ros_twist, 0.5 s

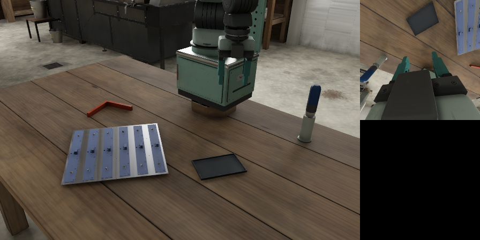R 241 251 262, 1 0 -100, 67 -74 1, 60. Camera 975 748 609, -63 -61 -48, -70 72 0

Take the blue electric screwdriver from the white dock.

twist: {linear: {x: -0.201, y: 0.112, z: 0.008}, angular: {x: 0.00, y: 0.02, z: 0.45}}
gripper: {position: 0.060}
